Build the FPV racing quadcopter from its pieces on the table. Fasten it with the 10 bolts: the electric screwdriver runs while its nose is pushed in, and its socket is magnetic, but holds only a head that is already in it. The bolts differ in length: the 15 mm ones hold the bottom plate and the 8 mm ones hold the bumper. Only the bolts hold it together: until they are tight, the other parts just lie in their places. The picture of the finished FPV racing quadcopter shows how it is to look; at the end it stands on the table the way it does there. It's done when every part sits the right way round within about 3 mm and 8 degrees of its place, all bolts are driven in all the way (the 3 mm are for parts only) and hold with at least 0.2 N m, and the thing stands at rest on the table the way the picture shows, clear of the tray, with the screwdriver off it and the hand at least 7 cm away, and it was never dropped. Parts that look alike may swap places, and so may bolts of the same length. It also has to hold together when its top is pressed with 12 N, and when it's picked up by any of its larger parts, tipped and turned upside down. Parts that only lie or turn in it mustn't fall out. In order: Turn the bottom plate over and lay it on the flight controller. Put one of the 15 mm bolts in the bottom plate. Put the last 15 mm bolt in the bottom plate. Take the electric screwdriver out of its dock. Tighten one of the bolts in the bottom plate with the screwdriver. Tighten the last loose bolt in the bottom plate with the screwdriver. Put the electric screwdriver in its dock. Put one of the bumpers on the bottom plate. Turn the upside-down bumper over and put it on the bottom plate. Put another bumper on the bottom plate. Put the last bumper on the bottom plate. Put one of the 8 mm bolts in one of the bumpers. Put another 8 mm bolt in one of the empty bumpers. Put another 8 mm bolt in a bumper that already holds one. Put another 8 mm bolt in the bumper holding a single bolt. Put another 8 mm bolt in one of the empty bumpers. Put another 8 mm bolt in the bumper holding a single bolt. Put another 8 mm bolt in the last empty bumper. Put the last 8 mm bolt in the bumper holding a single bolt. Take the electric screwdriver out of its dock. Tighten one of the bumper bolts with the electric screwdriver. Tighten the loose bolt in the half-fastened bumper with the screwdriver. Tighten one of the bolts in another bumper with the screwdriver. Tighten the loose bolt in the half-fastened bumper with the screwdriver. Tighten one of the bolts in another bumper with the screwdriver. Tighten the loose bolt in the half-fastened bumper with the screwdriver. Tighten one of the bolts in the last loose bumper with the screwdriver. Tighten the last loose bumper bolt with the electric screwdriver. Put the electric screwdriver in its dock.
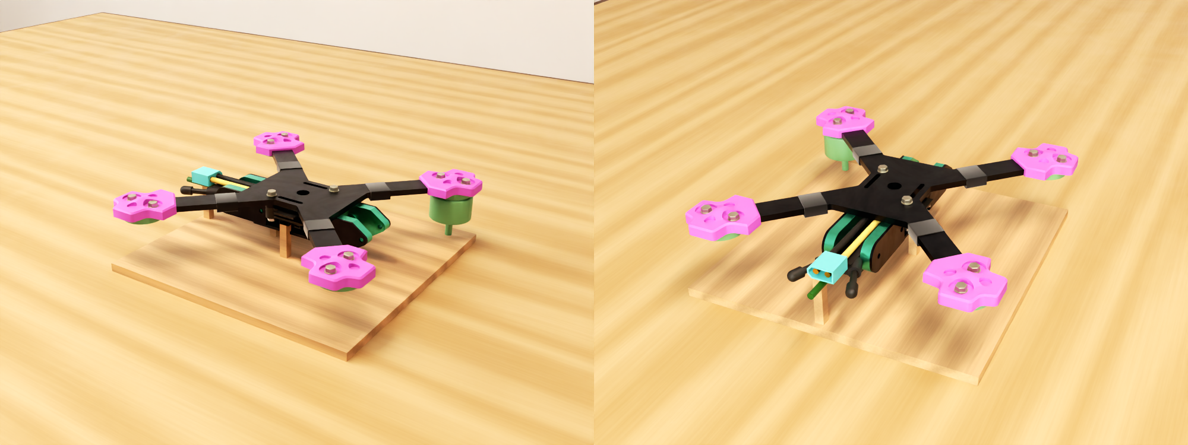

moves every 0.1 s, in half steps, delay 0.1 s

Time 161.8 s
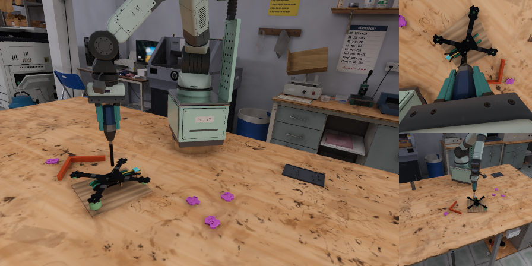C522 R435566413499600501407500464034e489453443

hold
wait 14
R500498498
R501502494
R502506489
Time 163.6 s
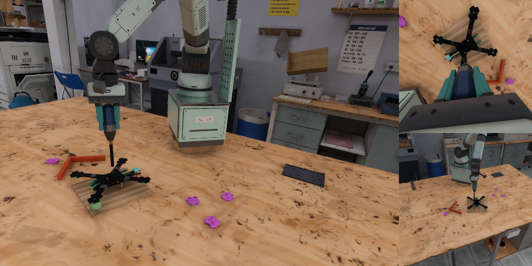C522 R435566412499600501407499464034e489453442

R504510487
R504512487
R501512494
R500510498
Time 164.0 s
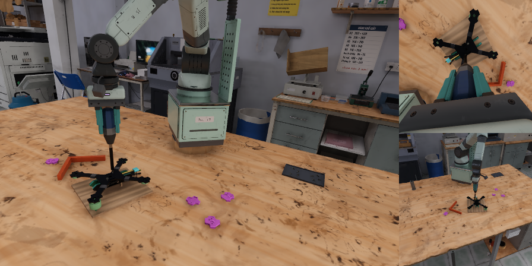C522 R436568410499600501407500464034e489455441

R500508500
R500510500
hold
hold
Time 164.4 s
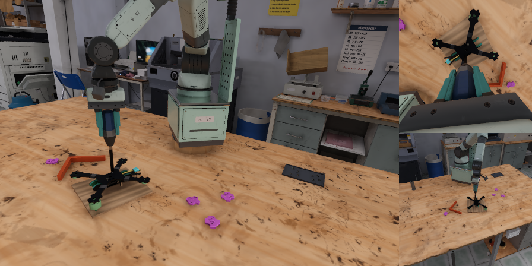C522 R436569410500600501407500464034e488456440

hold
R500506500
hold
hold
